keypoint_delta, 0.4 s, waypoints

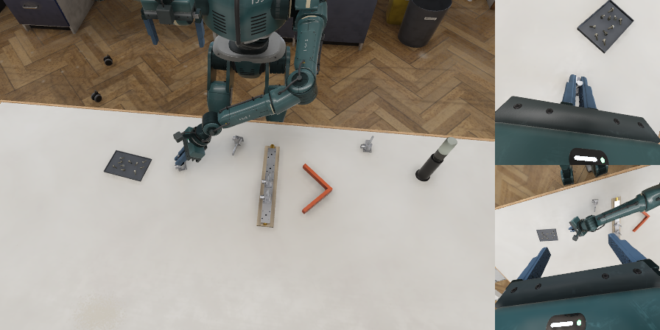R -192 552 705, 0 100 1, 99 0 -12, 110. L -272 989 621, -64 75 -18, -26 0 97, 8. Base. Camera 1035, -3 86 52, 100 3 0

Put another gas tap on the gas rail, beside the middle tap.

R500500500 L500468500503501492498501508
